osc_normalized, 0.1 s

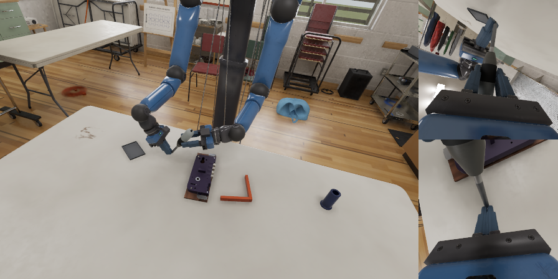R 540 -133 61, -9 47 -88, 99 -2 -11, 1. L 550 -49 165, 34 -91 -23, 85 40 -34, 34. Base. Camera 1161 206 724, -75 -18 -64, -30 95 8

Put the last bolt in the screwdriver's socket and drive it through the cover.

[0.002, 0.000, 0.000, 0.005, 0.027, 0.056, 1.00, 0.003, 0.002, 0.001, -0.006, -0.036, -0.058, 0.49, 0.000, 0.000, 0.000]
